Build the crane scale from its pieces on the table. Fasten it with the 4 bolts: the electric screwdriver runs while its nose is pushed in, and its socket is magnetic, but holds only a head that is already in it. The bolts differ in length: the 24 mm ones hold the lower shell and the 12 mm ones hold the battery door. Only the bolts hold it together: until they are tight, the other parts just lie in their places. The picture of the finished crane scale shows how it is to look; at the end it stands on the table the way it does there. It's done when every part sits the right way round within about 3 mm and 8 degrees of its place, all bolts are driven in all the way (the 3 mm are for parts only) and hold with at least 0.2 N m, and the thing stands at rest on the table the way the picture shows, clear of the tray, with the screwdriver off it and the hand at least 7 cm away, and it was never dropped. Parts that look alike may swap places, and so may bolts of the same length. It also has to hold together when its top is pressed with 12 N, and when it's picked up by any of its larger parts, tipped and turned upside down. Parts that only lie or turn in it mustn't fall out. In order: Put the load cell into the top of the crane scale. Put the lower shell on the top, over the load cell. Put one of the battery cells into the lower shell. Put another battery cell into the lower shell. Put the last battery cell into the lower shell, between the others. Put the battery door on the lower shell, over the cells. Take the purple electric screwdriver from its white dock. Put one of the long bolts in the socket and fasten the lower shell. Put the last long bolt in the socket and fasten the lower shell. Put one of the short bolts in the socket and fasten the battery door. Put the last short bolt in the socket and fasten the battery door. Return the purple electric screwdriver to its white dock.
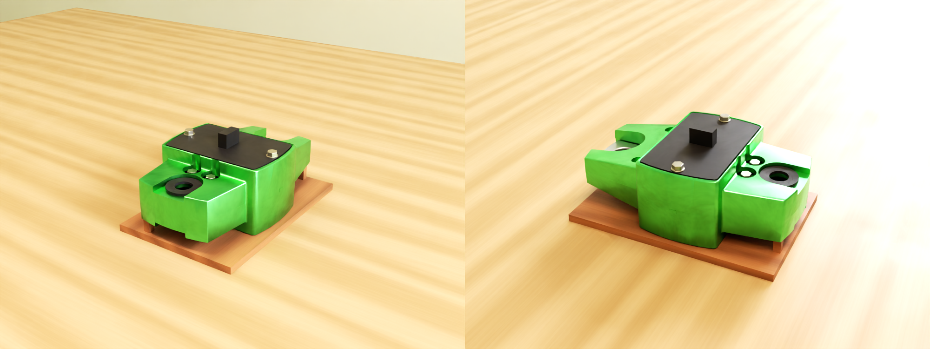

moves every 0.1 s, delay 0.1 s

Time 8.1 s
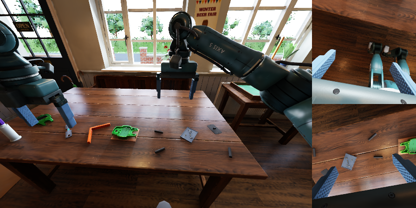C532 R517546340500600500400500506110e574523304 L424551308501600500600499494110e377502249 E504531

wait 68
E498507
E492526
E486544
E484549
E488536
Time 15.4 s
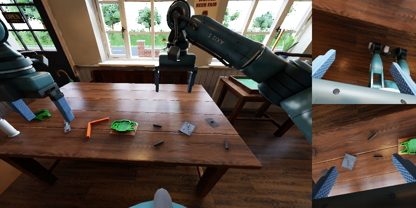C536 R514544342500600500400500504110e572521306 L422549307501600500600499496110e376500247 E502536

hold
hold
hold
hold
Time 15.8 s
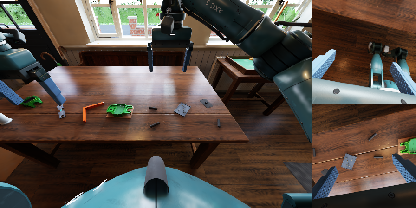C543 R509542343500600500400500500110e569519311 L419547305501600500600499500110e376498243 E500543

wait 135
L498500500
L497500499500499499500
L495499498501498499500e498502494
L493499498501498499500
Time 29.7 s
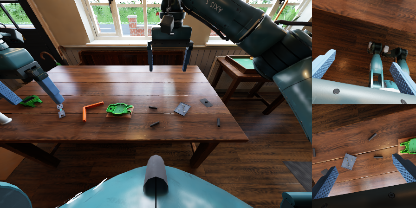C543 R509542343500600500400500499110e569519311 L417547305502600500600498502110e375499242 E500543

L492499497501498499500e497503491
L491500497501498498500
L490499496501497498500e497506488
L489500496501497498500e497507487
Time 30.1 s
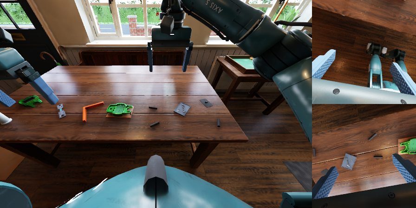C543 R509542343500600500400500499110e569519311 L414547303504600502600496505110e373501238 E500543

L488500495501497497500e496508487
L488501495501497496500e494511487
L488502495501497496500e494513487
L489503495501498496500e494515488
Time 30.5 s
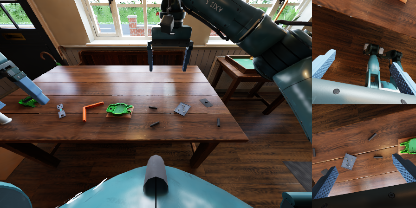C543 R509542343500600500400500499110e569519311 L409547301509599504599490509110e371506233 E500543

L490504495502499495500e494516488
L491505495502499494500
L493506495501499494500
L495507496501500494500
